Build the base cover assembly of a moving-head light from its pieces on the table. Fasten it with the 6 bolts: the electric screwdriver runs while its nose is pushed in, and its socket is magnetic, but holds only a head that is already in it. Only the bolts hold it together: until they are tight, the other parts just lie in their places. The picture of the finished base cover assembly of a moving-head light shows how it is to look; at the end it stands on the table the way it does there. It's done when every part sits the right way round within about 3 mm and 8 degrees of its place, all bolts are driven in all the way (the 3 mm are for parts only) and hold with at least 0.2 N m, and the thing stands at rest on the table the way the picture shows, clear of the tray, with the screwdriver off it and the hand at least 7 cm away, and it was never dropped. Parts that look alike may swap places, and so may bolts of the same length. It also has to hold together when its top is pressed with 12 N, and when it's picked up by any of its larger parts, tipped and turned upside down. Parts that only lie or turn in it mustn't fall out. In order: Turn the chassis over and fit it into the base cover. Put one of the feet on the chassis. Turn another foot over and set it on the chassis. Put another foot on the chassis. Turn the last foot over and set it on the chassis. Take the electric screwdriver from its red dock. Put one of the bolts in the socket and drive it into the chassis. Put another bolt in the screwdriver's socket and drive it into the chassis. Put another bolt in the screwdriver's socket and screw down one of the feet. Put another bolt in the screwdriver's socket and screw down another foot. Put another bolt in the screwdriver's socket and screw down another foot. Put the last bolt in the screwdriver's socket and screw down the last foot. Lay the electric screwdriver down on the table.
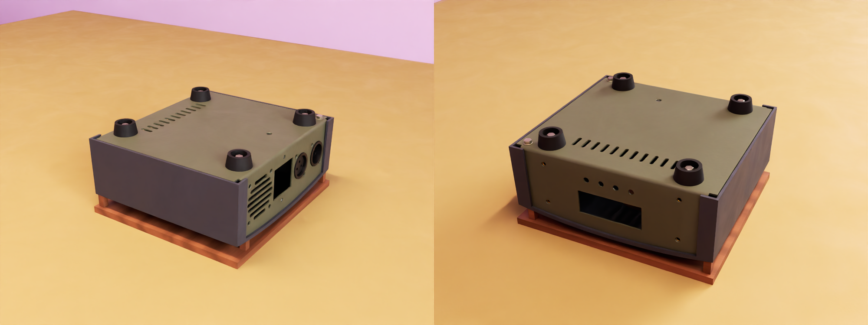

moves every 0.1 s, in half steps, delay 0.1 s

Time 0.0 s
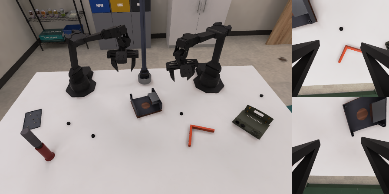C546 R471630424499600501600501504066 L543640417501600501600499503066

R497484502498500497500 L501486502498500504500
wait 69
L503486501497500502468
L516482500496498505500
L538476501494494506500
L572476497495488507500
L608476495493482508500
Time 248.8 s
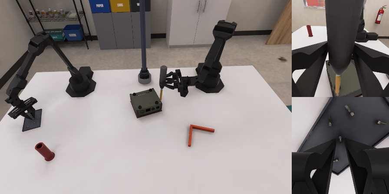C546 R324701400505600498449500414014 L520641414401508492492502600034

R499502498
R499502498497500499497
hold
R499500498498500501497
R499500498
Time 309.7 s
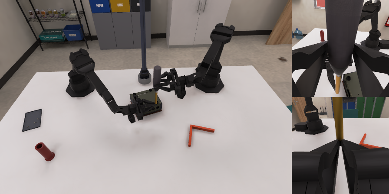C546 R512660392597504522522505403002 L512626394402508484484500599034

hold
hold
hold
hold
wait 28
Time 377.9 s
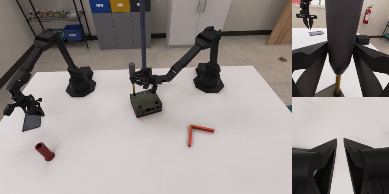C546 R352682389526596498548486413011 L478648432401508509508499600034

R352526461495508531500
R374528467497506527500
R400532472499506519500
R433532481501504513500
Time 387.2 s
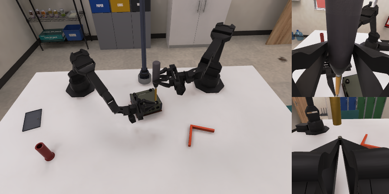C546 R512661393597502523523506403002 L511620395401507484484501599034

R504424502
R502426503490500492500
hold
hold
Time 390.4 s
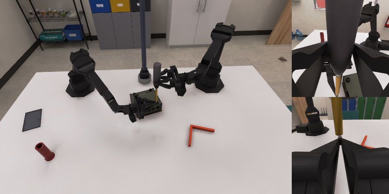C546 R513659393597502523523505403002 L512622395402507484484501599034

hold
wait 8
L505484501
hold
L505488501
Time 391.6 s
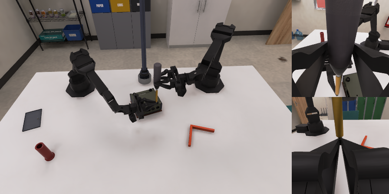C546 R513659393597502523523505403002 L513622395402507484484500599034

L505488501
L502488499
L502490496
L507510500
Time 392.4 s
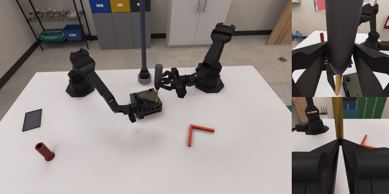C546 R512659393597503523523504403003 L514625395401504484484501599034

L504508495
L506504494
L504502495
L502504496
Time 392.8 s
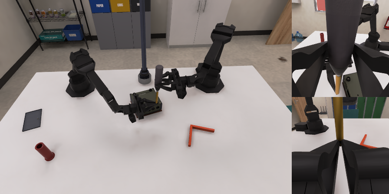C546 R513660393597504523523504403002 L514626394401504484484500599034

L499500498
L495482499
L491464496
L491460496
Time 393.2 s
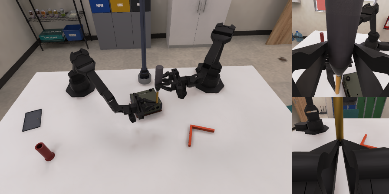C546 R513660393597504523523504403003 L514626394401504484484500599034

R499430503
L496468500
R499434505491498489507
hold
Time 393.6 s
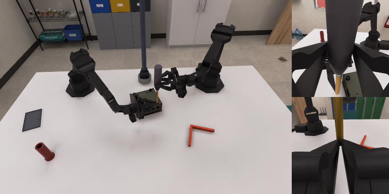C546 R513659393597503522522505403002 L513624394401507484484499599034

hold
hold
hold
hold
R498436504492500491500
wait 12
R499436505492500491515
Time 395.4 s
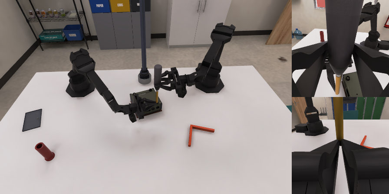C546 R513659393597502523523505403002 L513624394401507484484499599034

R499436503492500491512
R499438503
R497444502 L499468503494500506500
R494452501493500492500 L500462504
R487454501 L503456517492502507500
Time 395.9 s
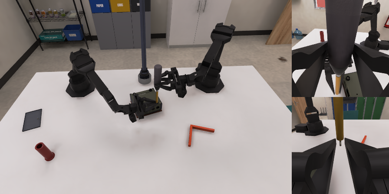C546 R513659393597502523523505403014 L513624394401507484484499599034

R473454502493500495500 L504454535491504508500
R466466513491502505500 L504466562491508508500
R465480532488504516500 L505486592492512507500
R472502558486506531500 L503498612492514507500
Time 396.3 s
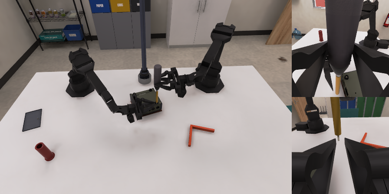C546 R510661393597506523522506403014 L513626397401508486486500599034

R479526584485506546500 L501510620493516504500
R488534595485504550500 L502512606493514504500
R493532592484504549500 L504508581494512506500
R496512569485502534500 L505512548496506505500
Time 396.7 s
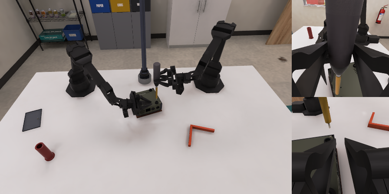C546 R506672404593531519518507402014 L512634412401510494494501600034

R497490543 L503520521500502504500
R499472522 L505516504
L502510496
L503504494
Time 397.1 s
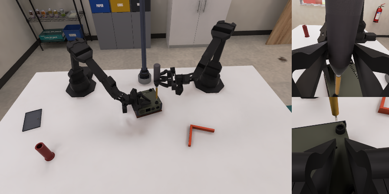C546 R506678412588545518517507402014 L512639416401510495495501600034

hold
hold
hold
hold
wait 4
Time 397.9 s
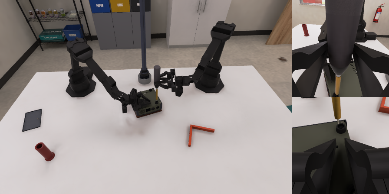C546 R506678412588545518517507402014 L513641415401511496496500600034

L502486499
hold
hold
hold
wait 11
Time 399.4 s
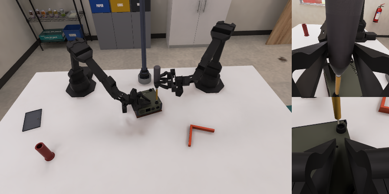C546 R506678412588545518517507402014 L513641415401511496496500600034

hold
hold
hold
hold
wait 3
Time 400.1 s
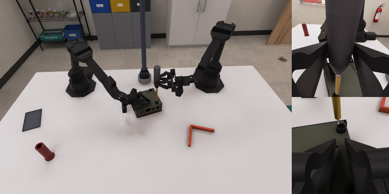C546 R506678412588545518517507402014 L513641415401511496496500600034

hold
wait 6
L501488497
L500492496
L500496493
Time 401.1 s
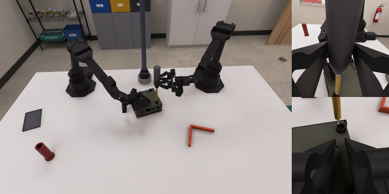C546 R506678412588545518517507402014 L513641415401511496496500600034

L500498493
hold
L501490495
hold
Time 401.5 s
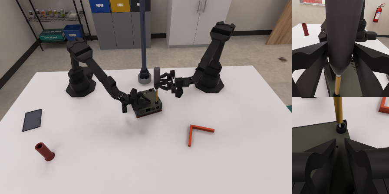C546 R506678412588545518517507402014 L512643414401511496496500600034

hold
hold
hold
hold
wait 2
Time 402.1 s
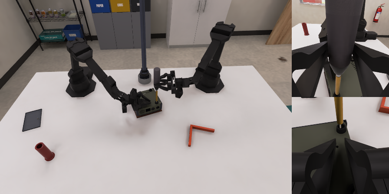C546 R506678412588545518517507402014 L513643414401511496496500600034

hold
hold
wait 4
L502486496
hold
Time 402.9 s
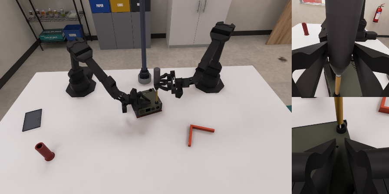C546 R506678412588545518517507402014 L513643414401511496496500600034

L503488498
L503488498
L503490498
L504490500
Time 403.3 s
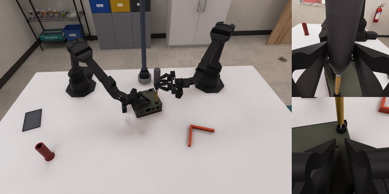C546 R506678412588545518517507402014 L513644414401510496496500600034

hold
hold
hold
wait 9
L502486499
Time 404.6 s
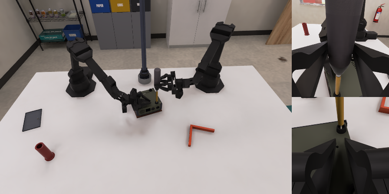C546 R506678412588545518517507402014 L513644414401510495495500600034

hold
L500486500
hold
L499486503
L501488502
L505490497
hold
L503488498
L499484498499500503500
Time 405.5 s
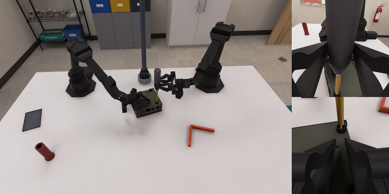C546 R506678412588545518517507402014 L513645414401510495495500600034

L495480499
hold
L499478498
hold
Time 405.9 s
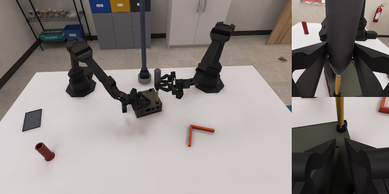C546 R506678412588545518517507402014 L513645414401511496496499600034

hold
L501476497
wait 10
L499476498
L497478499
L497480499
L497484499
L498488501
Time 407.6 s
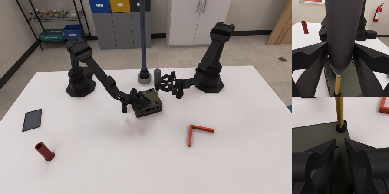C546 R506678412588545518517507402014 L513645414401511496496499600034

L498490501
hold
hold
hold
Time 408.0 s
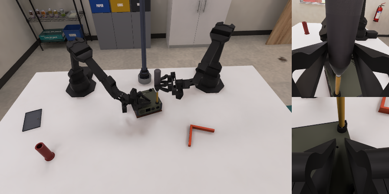C546 R506678412588545518517507402014 L513646414401511495495500600034

hold
L499486503
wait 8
L498484504
L497482502
L494480501
L494476501
L493476500
hold
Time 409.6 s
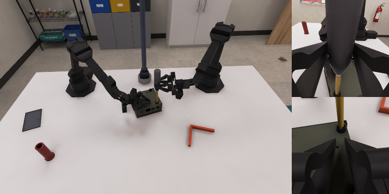C546 R506678412588545518517507402014 L513646414401511496496500600034

L495476499
hold
hold
hold
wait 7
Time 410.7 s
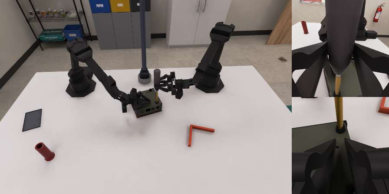C546 R506678412588545518517507402014 L513646414401511496496499600034

hold
L499476494
hold
L499476491
L501476490
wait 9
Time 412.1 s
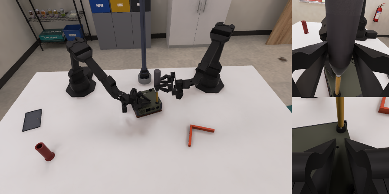C546 R506678412588545518517507402014 L513646414401512496496499600034

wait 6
L505490497
L514512501
L515520503
L509518499
L502516496
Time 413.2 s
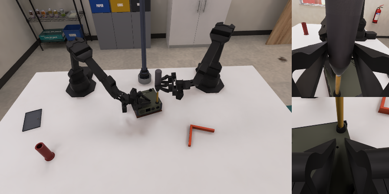C546 R506678412588545518517507402014 L514647414400509496496500600034

L500512496
hold
hold
hold
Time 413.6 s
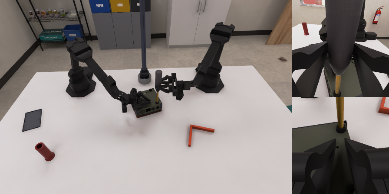C546 R506678412588545518517507402014 L514647414400508495495499600034

hold
hold
hold
hold
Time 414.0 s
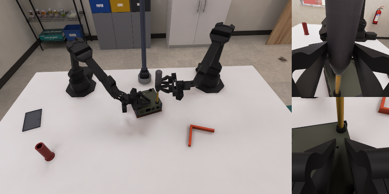C546 R506678412588545518517507402014 L514647414400508495495499600034

hold
hold
hold
hold
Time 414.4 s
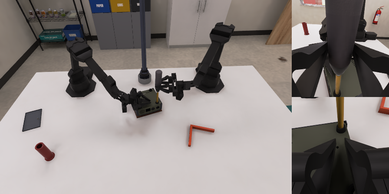C546 R506678412588545518517507402014 L514647414400508495495499600034

hold
hold
hold
hold
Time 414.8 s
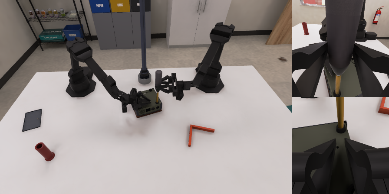C546 R506677412588545518517507402014 L514647414400508495495499600034

hold
hold
hold
hold
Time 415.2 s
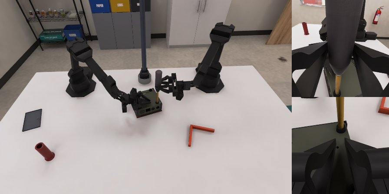C546 R506677412588545518517507402014 L514647414400508495495499600034

hold
hold
hold
hold
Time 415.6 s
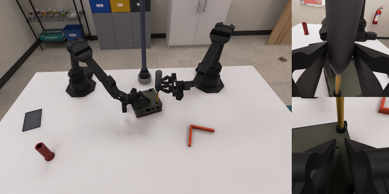C546 R506677412588545518517506402014 L514647414400508495495499600034

hold
hold
hold
hold
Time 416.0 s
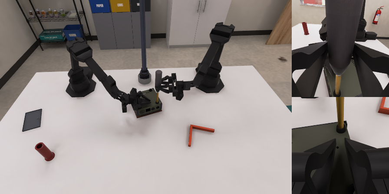C546 R506677412588545518517506402014 L514647414400508495495499600034

R503458498
R491452496493500492500
R471444494489498493500
R437436491475494494500
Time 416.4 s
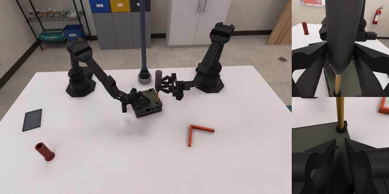C546 R505678412588545518517506402014 L514648414400508495495499600034

R405430488460490495500
R379436487441484498500
R362448486427480501500
R355460485418474506500
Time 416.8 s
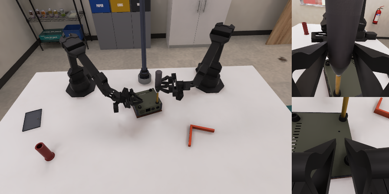C546 R491674410586549514523488403014 L514648414400509495495499600034

R351468487416472510500
R348472489415468513500
R345474493416466514500
R345476493421464519500
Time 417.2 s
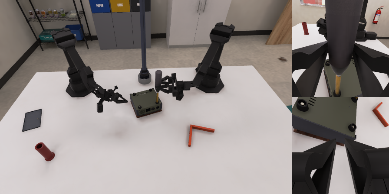C546 R469673409581559505540452422014 L514648414400509496495499600034

R345480493424462521500
R349484491428460524500
R352488489430458527500
R352490489432456530500
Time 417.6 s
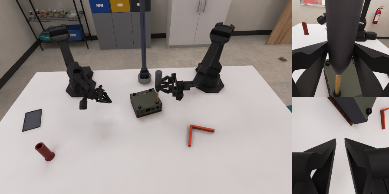C546 R445673407573569497561434456014 L514648414400509496495499600034

R352492489435454531500
R350496488440452533500
R350500488444450535500
R349502484448450537500
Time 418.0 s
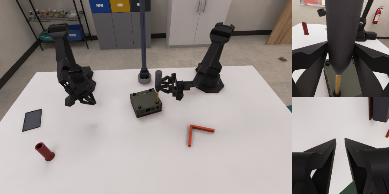C546 R423675405562578490578438497014 L514648414400509496495499600034

R348500482451450538500
R347504483456450540500
R346512486463448540500
R346514486468446540500
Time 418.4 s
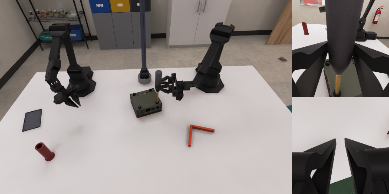C546 R400678403548586486585458533014 L514648414400509496495499600034

R345514484473446541500
R345518484479446540500
R342518483484444540500
R340518484487444538500
